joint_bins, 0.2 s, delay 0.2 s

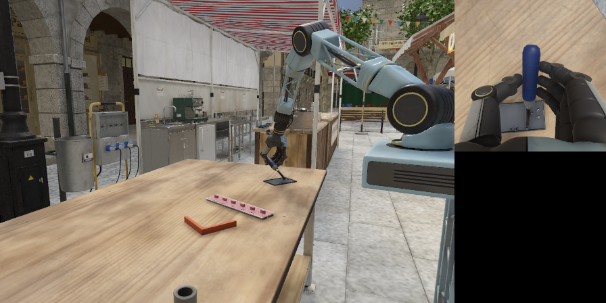R joints 26 54 -19 87 42 23 54, 734 -536 845, 31 -23 -92, -58 -81 0, 25, tips 0 -26 175, 30 23 178, 0 23 177, -30 23 178. Torso joints 513. Base. Camera 82 1012 1177, 51 -84 -16, -86 -52 0

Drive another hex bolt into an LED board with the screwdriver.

132 126 136 129 126 127 116 17 128 128 128 128 128 128 128 128 128 128 128 128 128 128 128 128
